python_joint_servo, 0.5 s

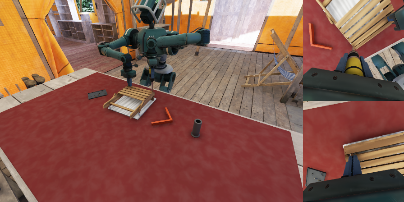R joints 84 9 -92 93 -96 87 -102, 405 40 92, 0 0 -100, -10 99 0, 2. L joints 123 58 -115 121 -74 85 13, 379 238 210, 1 0 -100, -71 -71 -1, 34. Torso joints 332. Base. Camera 1087 734 598, -67 -48 -57, -57 82 -2
right.servo_j([1.468, 0.150, -1.604, 1.622, -1.674, 1.526, -1.772])
right.gripper.move(0.002)
left.servo_j([2.144, 1.018, -2.000, 2.108, -1.290, 1.488, 0.226])
left.gripper.move(0.034)
torso.move(0.332)
base.move(0.000, 0.000, 0.000)

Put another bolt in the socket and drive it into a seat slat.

right.servo_j([1.462, 0.148, -1.609, 1.612, -1.677, 1.522, -1.777])
right.gripper.move(0.003)
left.servo_j([2.131, 1.019, -2.010, 2.109, -1.302, 1.477, 0.224])
left.gripper.move(0.000)
torso.move(0.331)
